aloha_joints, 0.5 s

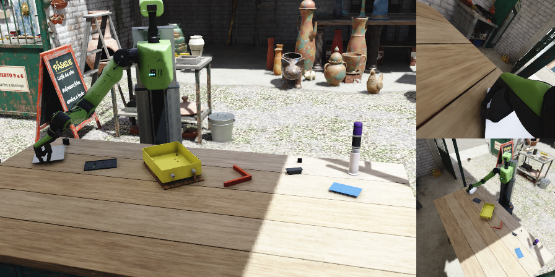R joints 23 40 77 -98 81, 481 -554 775, 1 0 -100, -10 -99 0, 0, tips 11 35 124, 16 55 126, 6 43 74, -10 40 66. Torso joints 618. Base. Camera 2413 -6 1590, -92 11 -37, 13 99 -3
[0.397, 0.699, 1.339, -1.710, 1.409, 0.00, 0.011, 0.035, 0.124, 0.016, 0.055, 0.126, 0.006, 0.043, 0.074, -0.010, 0.040, 0.066, 0.618, 0.000, 0.000, 0.000]

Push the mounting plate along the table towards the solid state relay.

[0.377, 0.708, 1.361, -1.818, 1.546, 0.00, 0.012, 0.038, 0.125, 0.016, 0.056, 0.126, 0.006, 0.043, 0.074, -0.010, 0.040, 0.066, 0.618, 0.000, 0.000, 0.001]
